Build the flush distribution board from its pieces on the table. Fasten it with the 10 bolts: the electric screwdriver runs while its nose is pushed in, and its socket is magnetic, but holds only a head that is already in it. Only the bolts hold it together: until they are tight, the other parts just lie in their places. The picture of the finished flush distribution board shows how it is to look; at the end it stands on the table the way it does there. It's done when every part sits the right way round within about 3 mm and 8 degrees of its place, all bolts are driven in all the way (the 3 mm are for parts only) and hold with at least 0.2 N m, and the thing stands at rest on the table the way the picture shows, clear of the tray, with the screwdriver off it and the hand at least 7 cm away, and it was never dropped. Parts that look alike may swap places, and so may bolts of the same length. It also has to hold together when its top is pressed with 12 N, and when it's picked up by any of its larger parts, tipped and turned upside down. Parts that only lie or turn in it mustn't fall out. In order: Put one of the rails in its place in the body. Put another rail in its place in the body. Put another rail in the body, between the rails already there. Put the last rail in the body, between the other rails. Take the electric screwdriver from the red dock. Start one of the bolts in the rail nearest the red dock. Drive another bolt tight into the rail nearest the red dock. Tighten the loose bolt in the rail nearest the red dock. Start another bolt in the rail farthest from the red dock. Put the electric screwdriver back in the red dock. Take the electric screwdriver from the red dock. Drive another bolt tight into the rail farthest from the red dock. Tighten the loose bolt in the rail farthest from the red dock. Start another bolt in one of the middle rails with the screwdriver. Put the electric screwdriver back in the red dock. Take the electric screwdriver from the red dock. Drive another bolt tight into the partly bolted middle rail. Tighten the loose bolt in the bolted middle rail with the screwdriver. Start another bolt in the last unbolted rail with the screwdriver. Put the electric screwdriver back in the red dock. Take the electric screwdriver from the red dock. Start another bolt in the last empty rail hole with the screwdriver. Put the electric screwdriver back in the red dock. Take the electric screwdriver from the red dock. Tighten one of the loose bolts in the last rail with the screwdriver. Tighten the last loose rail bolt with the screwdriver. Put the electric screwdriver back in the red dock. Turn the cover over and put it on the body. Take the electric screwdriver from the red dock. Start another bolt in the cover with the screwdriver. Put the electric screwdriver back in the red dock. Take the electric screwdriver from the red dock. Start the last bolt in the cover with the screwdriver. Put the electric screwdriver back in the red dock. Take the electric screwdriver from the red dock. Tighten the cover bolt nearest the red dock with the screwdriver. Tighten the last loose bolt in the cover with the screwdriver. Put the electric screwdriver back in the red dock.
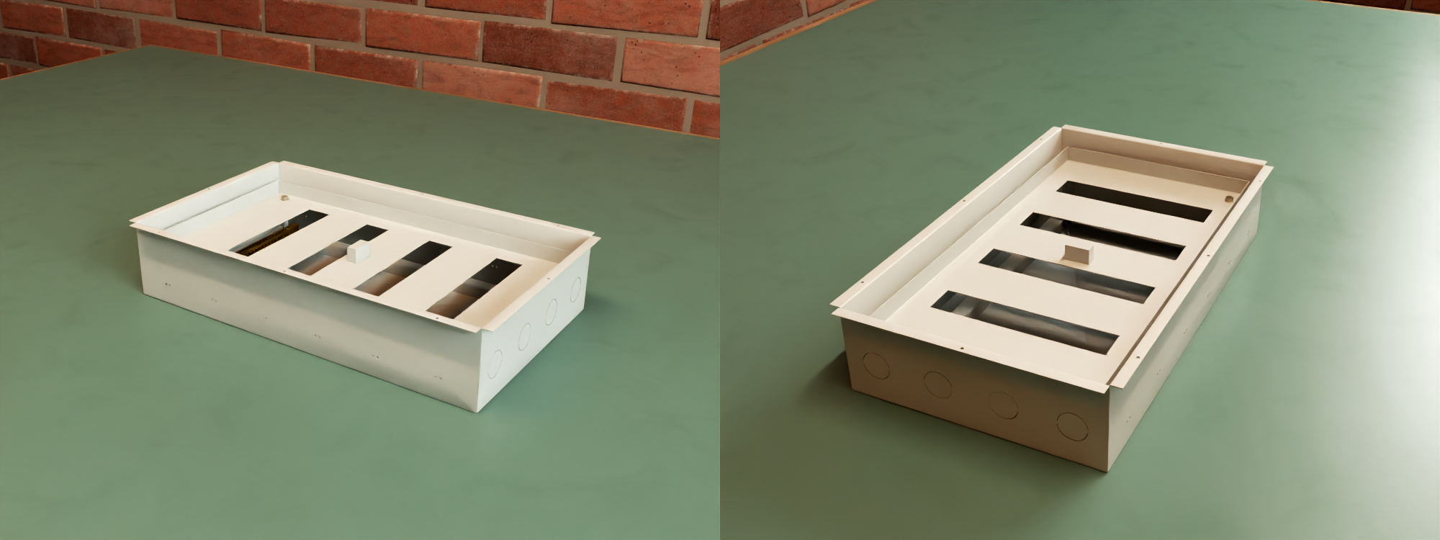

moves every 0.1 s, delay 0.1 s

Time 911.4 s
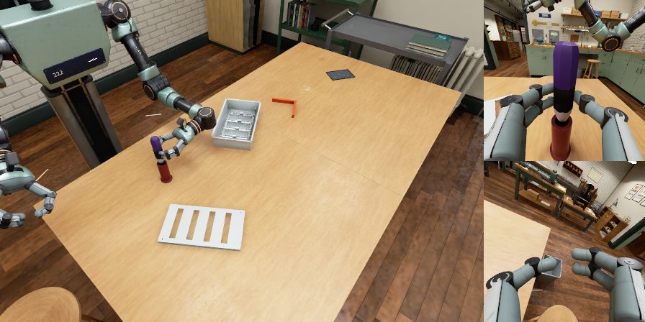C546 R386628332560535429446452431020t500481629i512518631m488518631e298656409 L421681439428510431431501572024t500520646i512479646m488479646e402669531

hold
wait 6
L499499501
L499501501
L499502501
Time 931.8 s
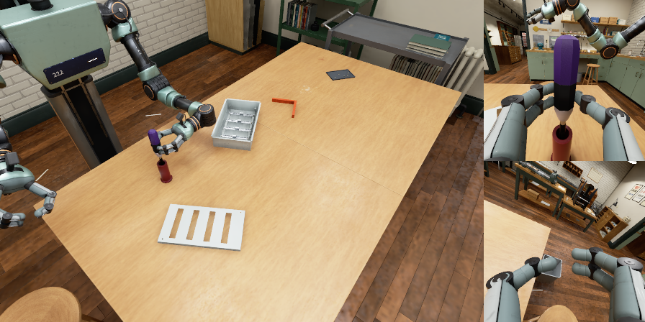C546 R386628332560535429446452431020t500481629i512518631m488518631e298656409 L421672438428506431431501572024t500521645i512480646m488480646e402669530

L500463501497500499500
L500465502495500497500
L501470502493500496500
L500479502491500496500
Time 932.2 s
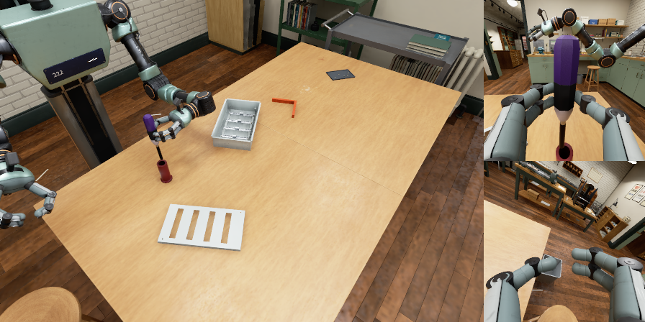C546 R386628332560535429446452431020t500481629i512518631m488518631e298656409 L422657438428505430431507572024t500521645i512480646m488480646e403668530

L499485501491500497500
L498493500494500498500
L498497500496501499500
hold
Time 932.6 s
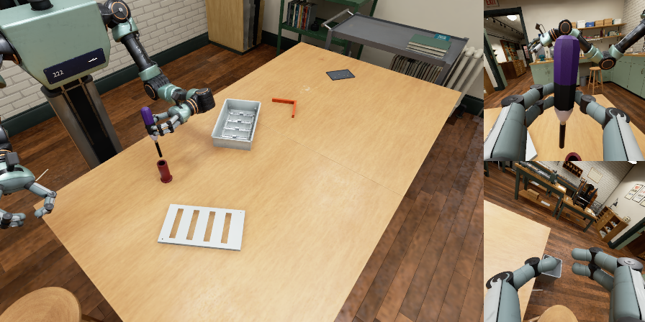C546 R386628332560535429446452431020t500481629i512518631m488518631e298656409 L422653438428500430431517570024t500521645i512480646m488480646e403668530

hold
hold
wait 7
B500502500
B500506500
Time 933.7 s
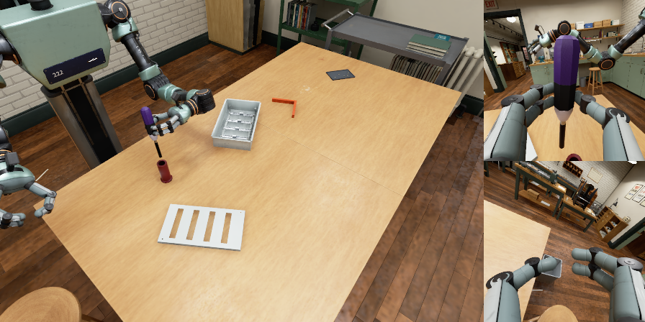C546 R386628332560535429446452431020t500481629i512518631m488518631e298656409 L422653438428500431432518571024t500521645i512480646m488480646e403668530

B501512500
B501517500
B501521500
B501524500
